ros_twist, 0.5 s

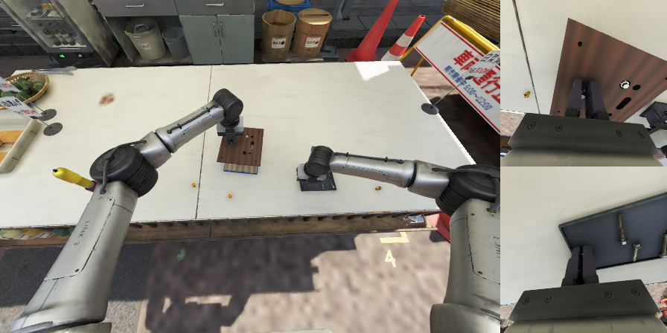R 479 -243 19, -1 0 -100, -12 -99 0, 4. L 632 54 122, 0 2 -100, 1 -100 -3, 11. Base. Head -2 63. Camera 223 -3 670, 45 -2 -89, -4 -100 0

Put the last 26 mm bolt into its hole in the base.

right_twist: {linear: {x: 0.000, y: 0.000, z: 0.000}, angular: {x: 0.00, y: 0.00, z: 0.00}}
right_gripper: {position: 0.004}
left_twist: {linear: {x: 0.000, y: 0.001, z: -0.008}, angular: {x: 0.00, y: 0.00, z: 0.00}}
left_gripper: {position: 0.026}
cmd_vel: {linear: {x: 0.000, y: 0.000}, angular: {z: 0.000}}
head: {pan: 0.00, tilt: 0.00}
